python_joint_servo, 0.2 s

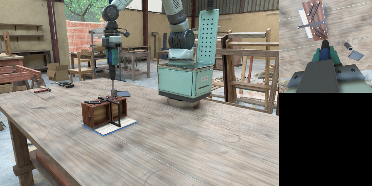R joints -3 24 -22 112 12 47 -27, 419 -143 279, 0 0 -100, 2 -100 0, 31. Camera 1030 668 389, -68 -69 -26, -71 70 -1
arm.servo_j([-0.047, 0.423, -0.385, 1.947, 0.208, 0.815, -0.479])
arm.gripper.move(0.031)

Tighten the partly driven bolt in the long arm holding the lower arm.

arm.servo_j([-0.044, 0.425, -0.383, 1.955, 0.211, 0.802, -0.482])
arm.gripper.move(0.000)
